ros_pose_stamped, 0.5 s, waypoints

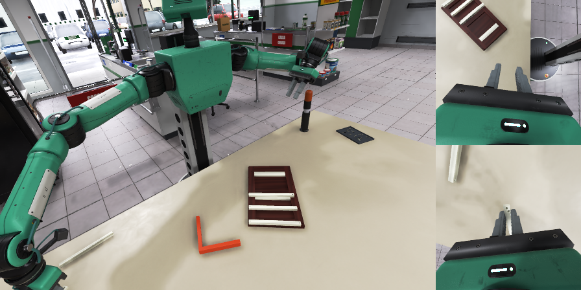R 539 -791 50, -1 1 -100, 75 66 0, 12. L 473 226 278, -7 -57 -82, -99 12 0, 32. Base. Camera 1031 -543 643, -71 44 -55, 59 80 -11
right_pose: {position: {x: 0.5393, y: -0.7914, z: 0.0498}, orientation: {x: -0.410, y: -0.912, z: -0.004, w: 0.008}}
right_gripper: {position: 0.0116}
left_pose: {position: {x: 0.4729, y: 0.2264, z: 0.2785}, orientation: {x: 0.632, y: -0.713, z: 0.202, w: 0.226}}
left_gripper: {position: 0.0316}
base: {forward: 0.0000, left: 0.0000, turn_left: 0.000}

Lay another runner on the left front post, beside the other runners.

right_pose: {position: {x: 0.5176, y: -0.6245, z: 0.1261}, orientation: {x: -0.432, y: -0.883, z: -0.112, w: 0.146}}
right_gripper: {position: 0.0005}
left_pose: {position: {x: 0.4730, y: 0.2267, z: 0.2784}, orientation: {x: 0.632, y: -0.713, z: 0.203, w: 0.226}}
base: {forward: 0.0000, left: -0.0001, turn_left: 0.000}
